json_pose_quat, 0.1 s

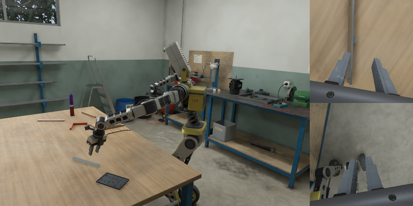R 388 -251 130, 0 0 -100, 0 -100 0, 16. L 430 641 75, 32 -3 -95, -25 -97 -5, 40. Base. Camera -342 1655 708, 34 -91 -25, -93 -36 3
{"right": {"position": [0.388, -0.251, 0.130], "rotation": [0.002, -1.000, -0.001, 0.001], "gripper": 0.016}, "left": {"position": [0.430, 0.641, 0.075], "rotation": [0.003, -0.978, 0.127, -0.162], "gripper": 0.040}, "base": [0.000, 0.000, 0.000]}

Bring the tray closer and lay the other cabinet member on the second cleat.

{"left": {"position": [0.432, 0.660, 0.072], "rotation": [-0.006, -0.983, 0.057, -0.172]}}
